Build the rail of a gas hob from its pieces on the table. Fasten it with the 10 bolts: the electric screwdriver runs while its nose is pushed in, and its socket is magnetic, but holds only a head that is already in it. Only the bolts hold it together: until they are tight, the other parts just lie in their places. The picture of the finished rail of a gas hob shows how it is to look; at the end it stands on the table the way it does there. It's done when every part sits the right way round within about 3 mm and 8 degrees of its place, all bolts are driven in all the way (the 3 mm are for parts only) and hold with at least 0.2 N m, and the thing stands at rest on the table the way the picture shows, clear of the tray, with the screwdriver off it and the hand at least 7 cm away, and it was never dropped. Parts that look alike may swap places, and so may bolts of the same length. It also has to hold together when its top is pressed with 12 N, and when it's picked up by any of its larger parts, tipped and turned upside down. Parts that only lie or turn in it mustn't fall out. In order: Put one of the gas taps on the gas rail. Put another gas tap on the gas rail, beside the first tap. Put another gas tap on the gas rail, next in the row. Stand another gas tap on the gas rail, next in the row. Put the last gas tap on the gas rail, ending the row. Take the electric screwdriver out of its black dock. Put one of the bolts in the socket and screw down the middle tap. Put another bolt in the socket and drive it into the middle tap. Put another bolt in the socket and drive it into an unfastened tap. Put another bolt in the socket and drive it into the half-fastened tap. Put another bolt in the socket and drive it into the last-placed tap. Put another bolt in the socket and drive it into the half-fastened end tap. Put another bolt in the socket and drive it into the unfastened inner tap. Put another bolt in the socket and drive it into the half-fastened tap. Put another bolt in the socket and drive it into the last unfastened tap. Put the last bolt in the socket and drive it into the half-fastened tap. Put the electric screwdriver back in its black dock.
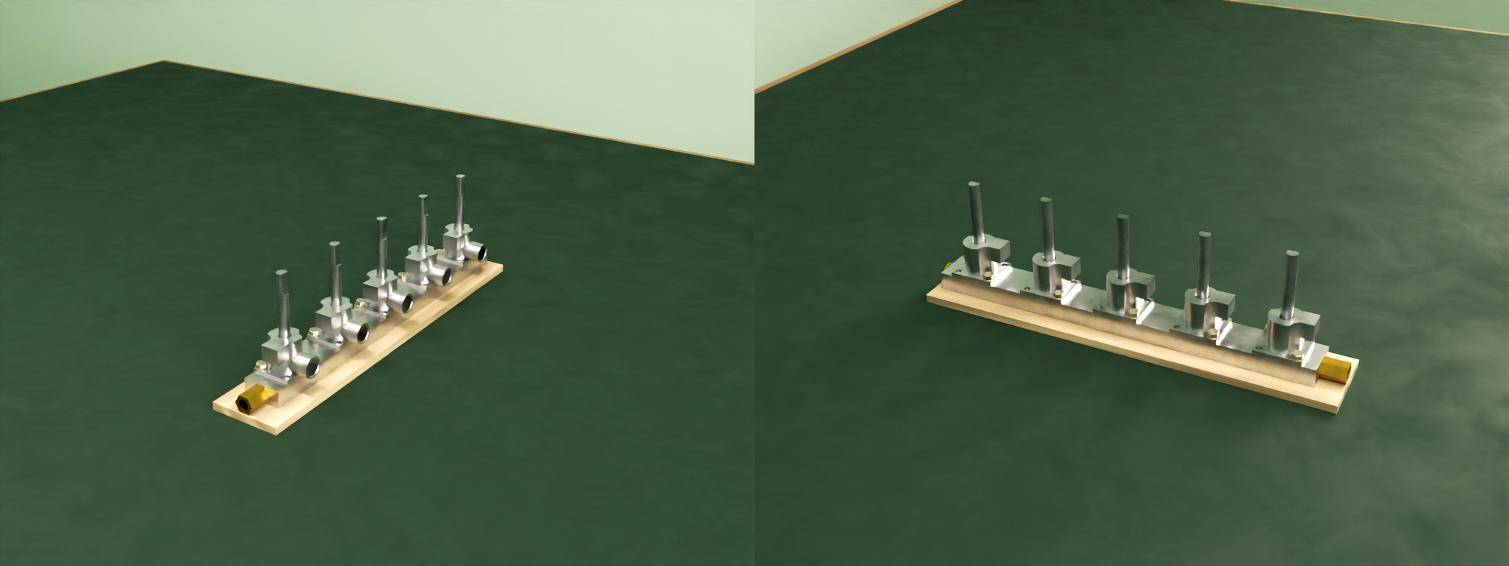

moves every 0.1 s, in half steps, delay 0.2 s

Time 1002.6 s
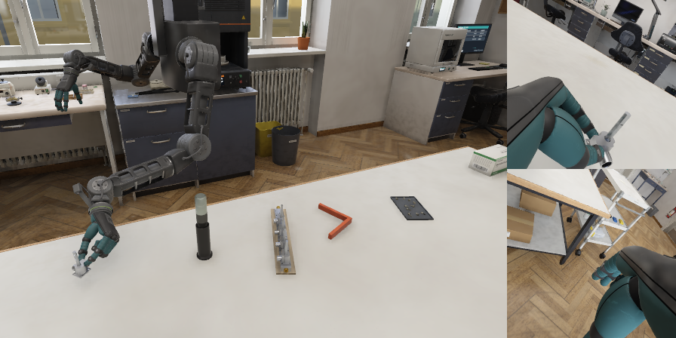C528 R293612627500600500483500401096t515488623i521606624m504606625r487607622e346596717 L396648416466552421408500540002t515467624i516443626m506456566r490459558e452620528

L503412498t503482494m500499498r500499499
L503412498r500499499
L502418496e502492483
L501422495
L498434497
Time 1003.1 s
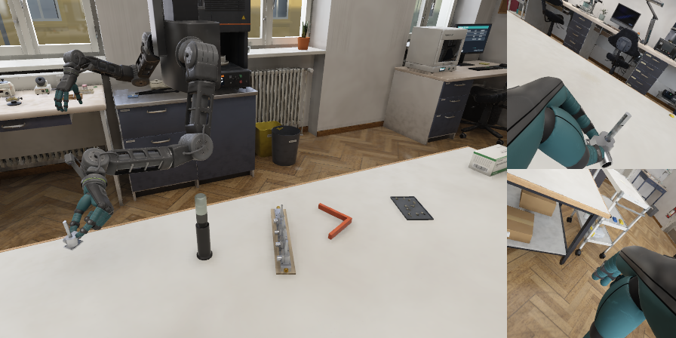C528 R293612627500600500483500401096t515488623i521606624m504606625r487607622e346596717 L396625416466552421408500539003t515467624i516444626m506455563r490457556e453618525

L497450499
L499474503
hold
hold
hold
